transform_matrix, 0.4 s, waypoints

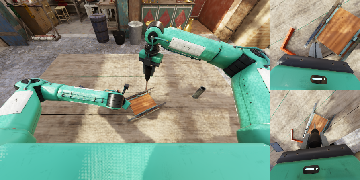R 546 -78 277, -2 0 -100, -49 -87 1, 37. L 471 69 80, 50 -13 -86, -57 -79 -21, 2. Base. Head 0 52. Camera 131 0 647, 61 0 -79, 0 -100 0
right matrix: 0.869 -0.494 -0.017 0.546 -0.494 -0.869 0.003 -0.078 -0.016 0.006 -1.000 0.277; gripper: 0.037
left matrix: 0.650 -0.573 0.499 0.471 -0.598 -0.791 -0.130 0.069 0.469 -0.214 -0.857 0.080; gripper: 0.002
base: 0.000 0.000 0.000
head: 0.000 0.908

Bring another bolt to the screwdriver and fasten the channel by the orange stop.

right matrix: 0.865 -0.502 -0.018 0.526 -0.502 -0.865 0.011 0.002 -0.021 -0.001 -1.000 0.273; gripper: 0.028
left matrix: 0.445 -0.344 0.827 0.457 -0.305 -0.926 -0.221 0.067 0.842 -0.154 -0.517 0.087; gripper: 0.000
head: 0.002 0.908
